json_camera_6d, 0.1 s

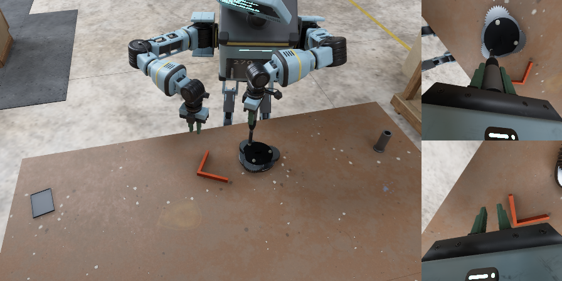R -66 -45 1368, 1 68 73, 94 25 -24, 23. L 167 -88 1297, 0 69 72, -42 66 -63, 30. Base. Camera 1078, -1 -69 -73
{"right": {"position": [-0.066, -0.045, 1.368], "rotation": [0.349, -0.686, 0.638, 0.937, 0.249, -0.245], "gripper": 0.023}, "left": {"position": [0.167, -0.088, 1.297], "rotation": [0.906, 0.303, -0.296, -0.424, 0.655, -0.626], "gripper": 0.030}, "base": [0.000, 0.000, 0.000]}

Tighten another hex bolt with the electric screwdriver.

{"right": {"position": [-0.066, -0.045, 1.368], "rotation": [0.349, -0.686, 0.638, 0.937, 0.249, -0.245], "gripper": 0.023}, "left": {"position": [0.167, -0.085, 1.301], "rotation": [0.906, 0.301, -0.297, -0.422, 0.655, -0.626], "gripper": 0.019}, "base": [0.000, 0.000, 0.000]}
